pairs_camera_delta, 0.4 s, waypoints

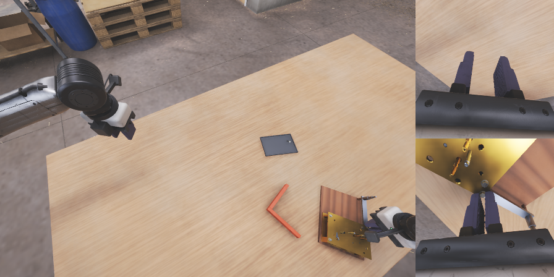R 556 290 542, 4 45 89, -43 -80 42, 6. L -240 -21 463, -1 47 89, 99 14 -7, 32. Base. Head 2 62. Camera 674, 0 -47 -88

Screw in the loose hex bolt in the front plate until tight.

R: position x=+0 y=+12 z=-5 rotation rx=+0.1 ry=+25.5 rz=+48.1 grip=-1 | L: position x=+0 y=+0 z=+0 | base forward=+0 left=+0 turn_left=+0.0 | head pan=-0.1 tilt=-0.1
